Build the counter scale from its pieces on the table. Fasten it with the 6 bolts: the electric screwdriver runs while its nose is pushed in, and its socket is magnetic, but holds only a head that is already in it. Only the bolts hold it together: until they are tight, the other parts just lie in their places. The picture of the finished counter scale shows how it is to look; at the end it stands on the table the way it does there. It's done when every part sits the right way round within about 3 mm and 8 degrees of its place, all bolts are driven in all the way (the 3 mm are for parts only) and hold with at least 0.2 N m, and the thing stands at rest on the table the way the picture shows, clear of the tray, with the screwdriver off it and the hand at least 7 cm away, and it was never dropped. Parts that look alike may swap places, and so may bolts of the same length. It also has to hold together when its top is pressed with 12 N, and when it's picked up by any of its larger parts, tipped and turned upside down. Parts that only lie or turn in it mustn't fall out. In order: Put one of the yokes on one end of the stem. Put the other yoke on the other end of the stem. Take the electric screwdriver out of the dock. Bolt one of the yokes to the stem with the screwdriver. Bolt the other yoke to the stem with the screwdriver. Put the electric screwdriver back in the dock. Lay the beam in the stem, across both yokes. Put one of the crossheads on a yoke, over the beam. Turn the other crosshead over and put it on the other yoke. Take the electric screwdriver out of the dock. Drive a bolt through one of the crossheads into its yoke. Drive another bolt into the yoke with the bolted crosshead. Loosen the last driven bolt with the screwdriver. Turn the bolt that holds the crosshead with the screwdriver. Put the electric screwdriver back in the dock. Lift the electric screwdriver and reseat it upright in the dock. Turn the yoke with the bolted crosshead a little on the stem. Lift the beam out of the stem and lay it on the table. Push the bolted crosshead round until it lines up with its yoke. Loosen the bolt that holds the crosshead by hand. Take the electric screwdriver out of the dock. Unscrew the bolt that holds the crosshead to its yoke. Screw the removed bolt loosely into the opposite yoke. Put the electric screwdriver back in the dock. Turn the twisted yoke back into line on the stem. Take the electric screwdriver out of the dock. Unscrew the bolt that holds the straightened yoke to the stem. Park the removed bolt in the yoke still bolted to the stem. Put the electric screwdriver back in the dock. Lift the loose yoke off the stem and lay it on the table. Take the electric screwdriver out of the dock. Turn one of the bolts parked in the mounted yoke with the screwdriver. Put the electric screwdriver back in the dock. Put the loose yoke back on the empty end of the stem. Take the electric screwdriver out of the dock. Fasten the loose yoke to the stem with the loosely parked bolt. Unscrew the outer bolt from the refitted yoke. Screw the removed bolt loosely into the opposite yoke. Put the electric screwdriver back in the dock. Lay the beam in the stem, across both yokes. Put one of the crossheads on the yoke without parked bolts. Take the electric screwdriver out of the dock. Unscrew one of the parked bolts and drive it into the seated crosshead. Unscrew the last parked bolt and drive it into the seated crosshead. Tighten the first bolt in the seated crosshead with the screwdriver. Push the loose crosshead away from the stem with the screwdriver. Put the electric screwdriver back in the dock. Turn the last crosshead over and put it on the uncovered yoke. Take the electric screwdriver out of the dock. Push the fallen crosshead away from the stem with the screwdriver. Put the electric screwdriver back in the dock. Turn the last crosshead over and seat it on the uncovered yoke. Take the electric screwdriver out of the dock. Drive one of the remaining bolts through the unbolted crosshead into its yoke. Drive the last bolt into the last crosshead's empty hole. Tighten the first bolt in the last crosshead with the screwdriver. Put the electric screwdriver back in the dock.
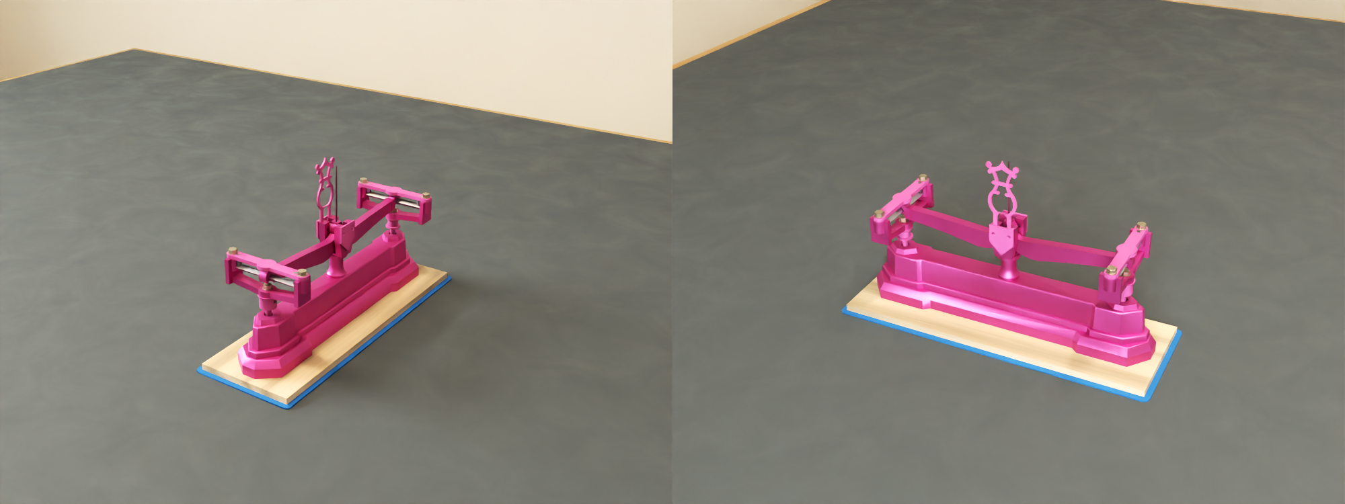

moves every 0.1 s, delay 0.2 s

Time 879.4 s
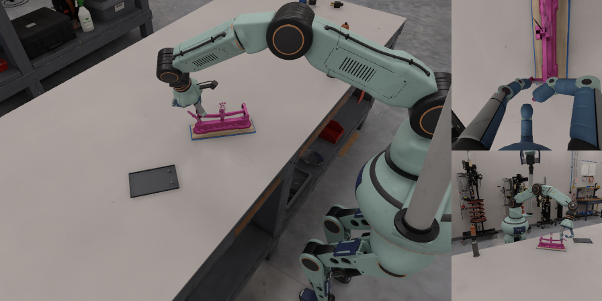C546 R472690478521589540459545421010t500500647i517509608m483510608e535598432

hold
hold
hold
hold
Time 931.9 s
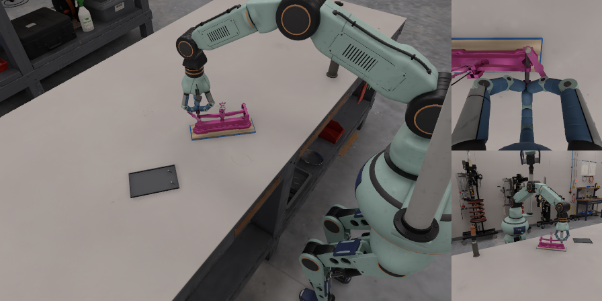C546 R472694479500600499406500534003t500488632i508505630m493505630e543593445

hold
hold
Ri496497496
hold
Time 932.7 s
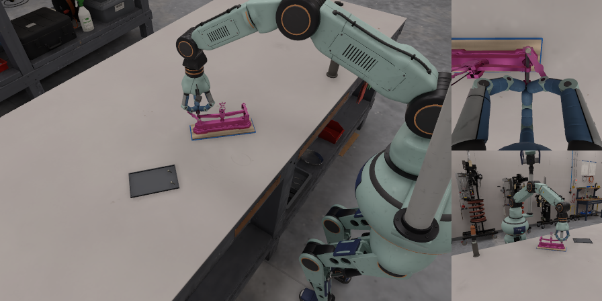C546 R473694479500600499406500534003t500488632i508505630m493505630e543593445

hold
hold
Rt500503498i497499498m502499498
Rt500501500i499500500m501500500
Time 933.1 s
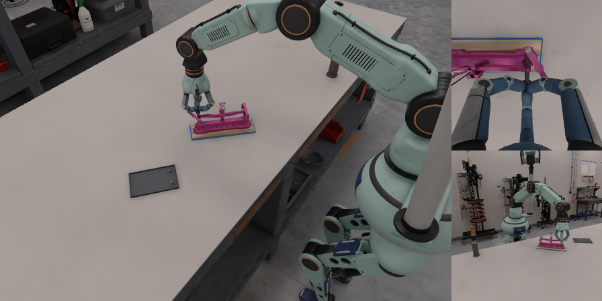C546 R473694479500600499406500534003t500488632i508505630m493505630e543593445

Rt500498500i502501500m498501500
Rt500497500i503501500m497501500
hold
Ri502501501m497502501
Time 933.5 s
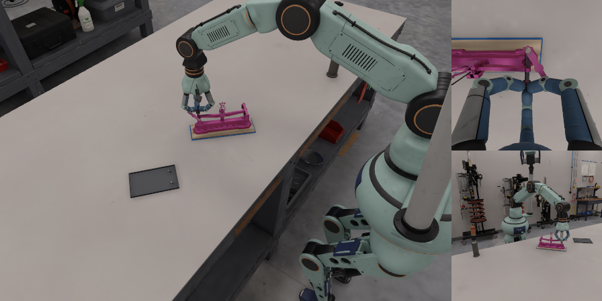C546 R472695479500600499406500534006t500487632i509505630m492505630e543593445

Ri502501501m497502501
R500499500m498501501
Ri502501501
R500499500i501501501m499500501
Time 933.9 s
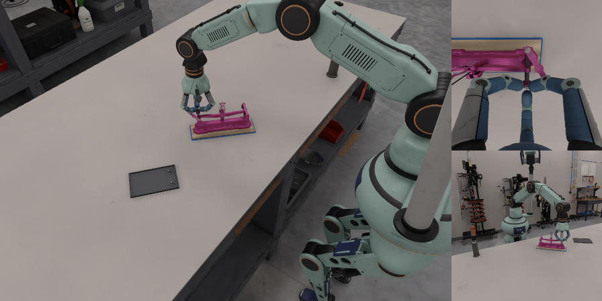C546 R472695479500600499406500534011t500486632i511506631m489507631e543593445

Ri501501501
Ri501501501
Rt500500501
hold
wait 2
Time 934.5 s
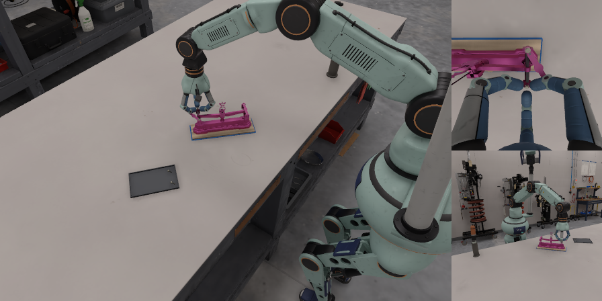C546 R472694479500600499406500534013t500485633i513507632m488507632e543593445

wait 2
Rt500501499
Rt500503498i497498498m503498498
Rt500505497i494497496m506497496
Rt500506497i492495495m508496495
Rt500505497m506496496
Rt500504499i495497498m504497498
Rt500501500i498499500m502500500
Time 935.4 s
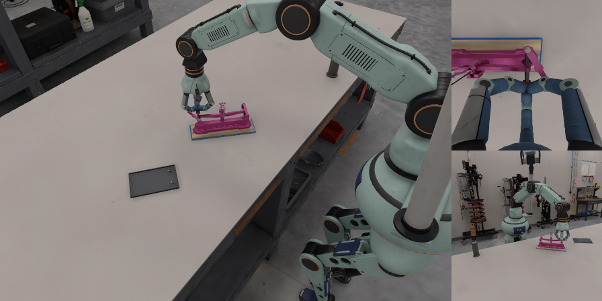C546 R472694479500600499406500534000t500491630i507504629m493503628e543593445

Rt500503499i496498498m504498498
Rt500504498i495498497m505497497
hold
hold
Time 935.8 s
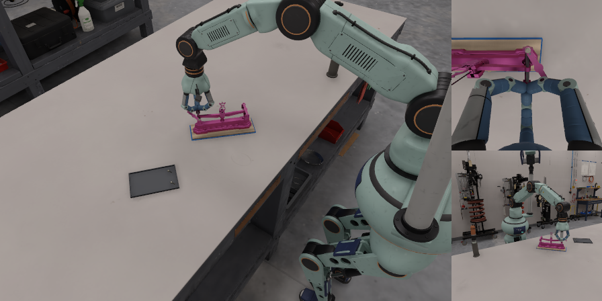C546 R472694479500600499406500534000t500492630i506503629m494503629e543593445

Rt500504498
Rm505497497
Ri495497497
hold
